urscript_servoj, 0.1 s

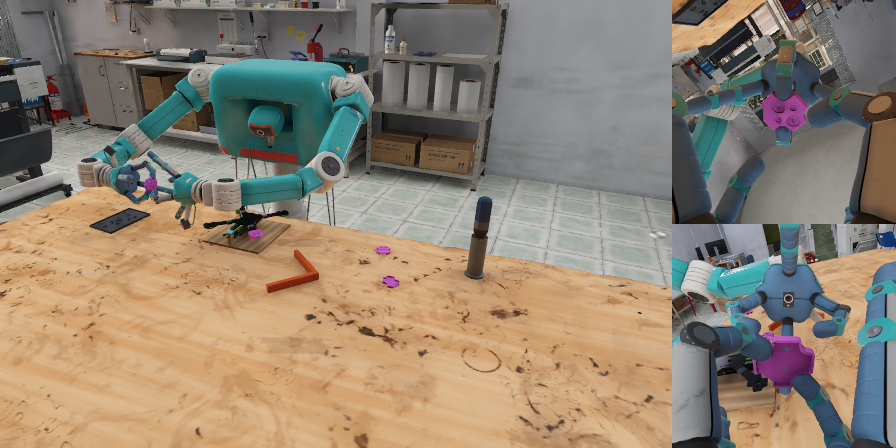R joints 48 36 -35 68 -40 65 -119, 548 -101 177, 0 100 -3, 54 -2 -84, 24, tips 0 -20 111, 82 0 120, 0 17 111, -85 0 118. L joints 58 14 -34 56 -57 61 22, 552 -67 180, -7 -100 -7, 97 -5 -22, 47, tips 0 30 111, 96 0 108, 0 -30 111, -95 0 110. Torso joints 384. Base. Camera 1449 790 635, -83 -34 -44, -38 93 0
servoj([0.8366, 0.6320, -0.6052, 1.1949, -0.7030, 1.1288, -2.0758]) # right
rq_move(207) # right
set_thumb([0.000, -0.020, 0.111]) # right
set_index([0.082, 0.000, 0.120]) # right
set_middle([0.000, 0.017, 0.111]) # right
set_ring([-0.085, 0.000, 0.118]) # right
servoj([1.0110, 0.2421, -0.5856, 0.9768, -0.9928, 1.0626, 0.3828]) # left
rq_move(159) # left
set_thumb([0.000, 0.030, 0.111]) # left
set_index([0.096, 0.000, 0.108]) # left
set_middle([0.000, -0.030, 0.111]) # left
set_ring([-0.095, 0.000, 0.110]) # left
set_torso([0.384])
set_base([0.000, 0.000, 0.0000])

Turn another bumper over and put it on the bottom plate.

servoj([0.8320, 0.6095, -0.5935, 1.1767, -0.6904, 1.1381, -2.0963]) # right
rq_move(236) # right
set_thumb([0.000, -0.016, 0.109]) # right
set_index([0.085, 0.000, 0.117]) # right
set_middle([0.000, 0.011, 0.108]) # right
rq_move(160) # left
set_index([0.096, 0.000, 0.109]) # left
set_ring([-0.096, 0.000, 0.109]) # left
set_base([0.000, 0.000, -0.0006])
